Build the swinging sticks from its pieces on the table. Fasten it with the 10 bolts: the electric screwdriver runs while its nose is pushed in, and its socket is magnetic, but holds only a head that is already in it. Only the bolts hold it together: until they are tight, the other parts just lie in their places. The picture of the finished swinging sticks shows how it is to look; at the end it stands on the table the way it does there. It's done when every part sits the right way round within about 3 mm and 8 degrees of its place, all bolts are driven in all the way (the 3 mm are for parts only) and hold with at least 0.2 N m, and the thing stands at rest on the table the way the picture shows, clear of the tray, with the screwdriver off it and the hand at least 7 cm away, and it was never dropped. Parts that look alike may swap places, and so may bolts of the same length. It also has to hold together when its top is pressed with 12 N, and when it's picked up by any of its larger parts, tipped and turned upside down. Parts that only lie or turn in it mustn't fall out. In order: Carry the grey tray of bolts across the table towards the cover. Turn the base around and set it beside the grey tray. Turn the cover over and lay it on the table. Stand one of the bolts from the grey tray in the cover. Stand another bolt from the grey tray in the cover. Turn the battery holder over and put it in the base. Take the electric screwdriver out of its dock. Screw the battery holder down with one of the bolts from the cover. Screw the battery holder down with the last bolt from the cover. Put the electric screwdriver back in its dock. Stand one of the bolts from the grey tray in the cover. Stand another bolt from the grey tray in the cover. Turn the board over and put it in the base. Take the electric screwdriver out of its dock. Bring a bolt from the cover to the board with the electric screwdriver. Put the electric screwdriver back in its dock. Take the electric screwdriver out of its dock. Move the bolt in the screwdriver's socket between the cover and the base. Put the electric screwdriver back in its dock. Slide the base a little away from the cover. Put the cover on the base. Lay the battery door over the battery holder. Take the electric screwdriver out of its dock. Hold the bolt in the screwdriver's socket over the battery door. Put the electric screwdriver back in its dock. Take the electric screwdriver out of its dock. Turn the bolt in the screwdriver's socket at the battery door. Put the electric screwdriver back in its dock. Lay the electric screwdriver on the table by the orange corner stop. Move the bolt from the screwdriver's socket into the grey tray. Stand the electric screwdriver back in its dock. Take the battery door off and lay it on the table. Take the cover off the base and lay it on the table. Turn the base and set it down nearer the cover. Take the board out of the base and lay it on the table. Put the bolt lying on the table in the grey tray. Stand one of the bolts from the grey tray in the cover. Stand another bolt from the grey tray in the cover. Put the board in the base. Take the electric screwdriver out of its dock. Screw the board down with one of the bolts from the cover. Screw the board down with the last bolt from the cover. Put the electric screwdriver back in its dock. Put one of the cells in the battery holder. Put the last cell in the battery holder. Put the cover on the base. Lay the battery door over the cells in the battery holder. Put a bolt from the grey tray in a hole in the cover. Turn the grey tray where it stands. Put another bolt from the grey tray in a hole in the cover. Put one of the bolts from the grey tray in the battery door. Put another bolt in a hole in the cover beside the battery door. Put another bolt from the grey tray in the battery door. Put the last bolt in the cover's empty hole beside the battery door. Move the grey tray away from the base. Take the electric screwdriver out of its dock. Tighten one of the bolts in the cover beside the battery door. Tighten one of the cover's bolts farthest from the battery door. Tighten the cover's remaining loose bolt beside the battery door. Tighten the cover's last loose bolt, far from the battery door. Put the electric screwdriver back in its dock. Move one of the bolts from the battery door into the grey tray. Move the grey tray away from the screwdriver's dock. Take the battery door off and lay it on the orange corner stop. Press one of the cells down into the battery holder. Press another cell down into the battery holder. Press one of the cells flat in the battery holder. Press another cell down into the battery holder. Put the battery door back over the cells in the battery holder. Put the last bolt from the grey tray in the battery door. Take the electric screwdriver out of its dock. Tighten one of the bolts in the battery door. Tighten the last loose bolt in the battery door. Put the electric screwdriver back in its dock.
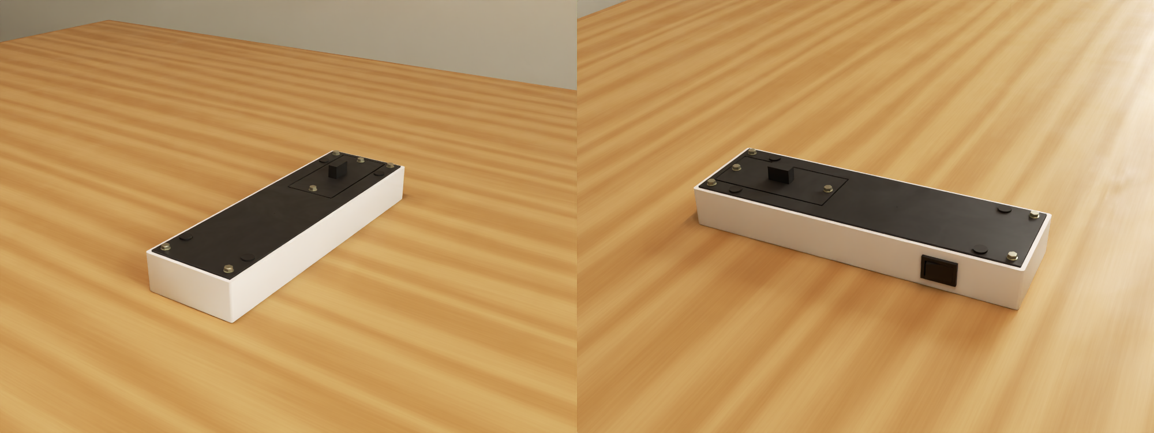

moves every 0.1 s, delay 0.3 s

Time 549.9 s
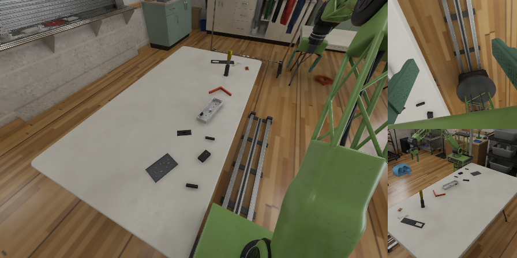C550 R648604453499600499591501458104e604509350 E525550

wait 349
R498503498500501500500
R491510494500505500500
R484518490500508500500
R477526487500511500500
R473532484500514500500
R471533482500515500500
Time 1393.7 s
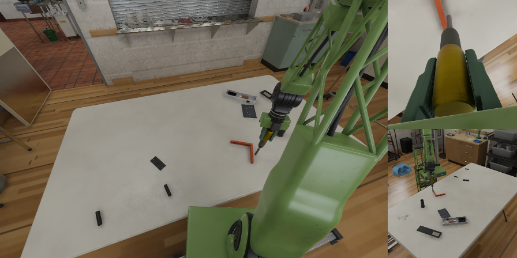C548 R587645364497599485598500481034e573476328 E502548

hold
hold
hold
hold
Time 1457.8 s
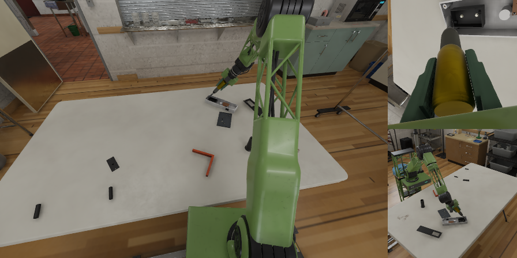C548 R543650491447583515571554455034e566523392 E502548

hold
hold
hold
hold
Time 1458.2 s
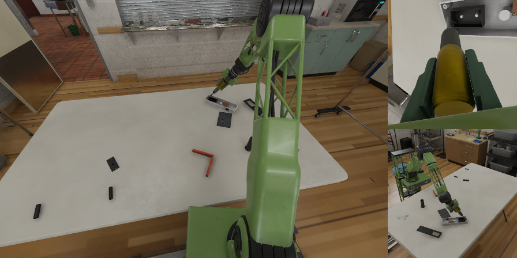C548 R543650491447583515571554455034e566522393 E502548

hold
hold
hold
hold
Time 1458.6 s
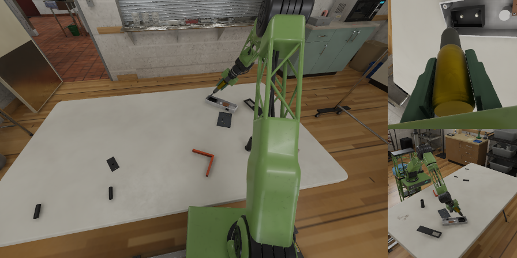C548 R543650491447583515571554455034e566522393 E502548

hold
hold
hold
hold
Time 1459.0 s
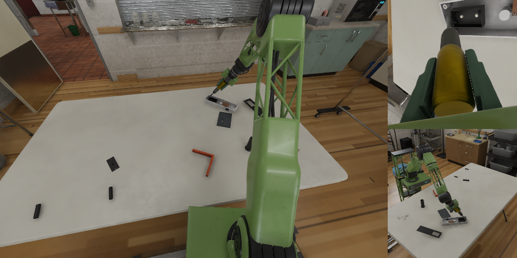C548 R543650491447583515571554455034e566522393 E502548

hold
hold
hold
R502500499500500500500
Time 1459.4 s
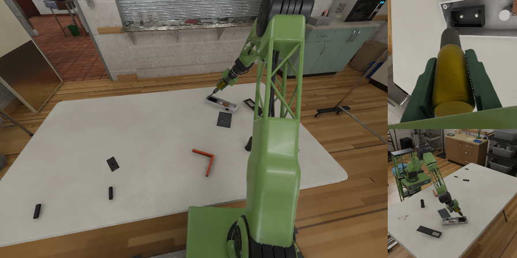C548 R543650491447583515571554455034e566522393 E502548

R503501498501500501500
R503501498501500501500
R502501498500500501500
R501501499
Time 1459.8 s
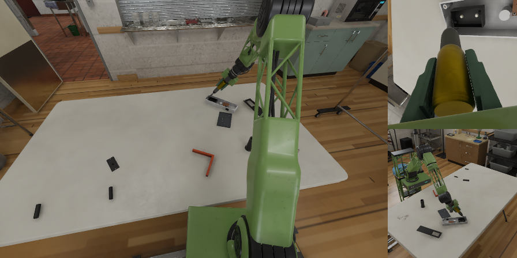C548 R543650491446583516571554455034e566522392 E502548

hold
hold
hold
hold
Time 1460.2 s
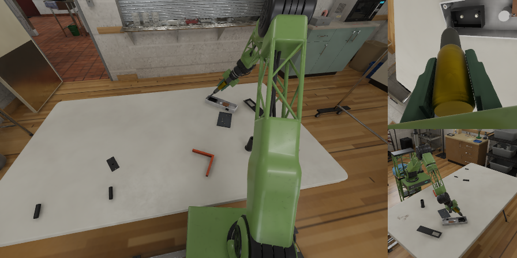C548 R544651490444581517570557456034e567523392 E502548

hold
hold
hold
hold
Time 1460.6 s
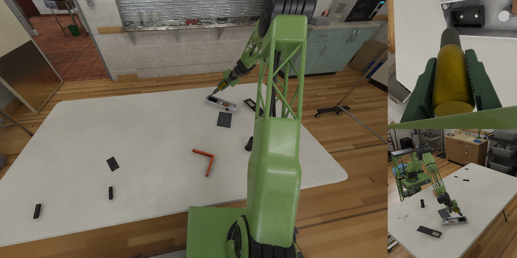C548 R544651490444581517570557456034e567523393 E502548

hold
hold
hold
hold
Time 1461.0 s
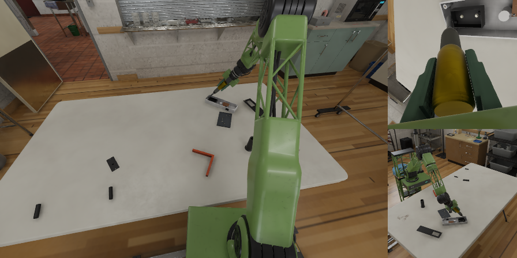C548 R544651490444581517570557456034e567523393 E502548

hold
hold
hold
hold
hold
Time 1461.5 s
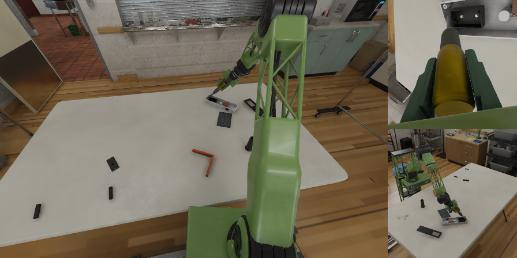C548 R544651490444581517570557456034e567523393 E502548

hold
hold
hold
hold
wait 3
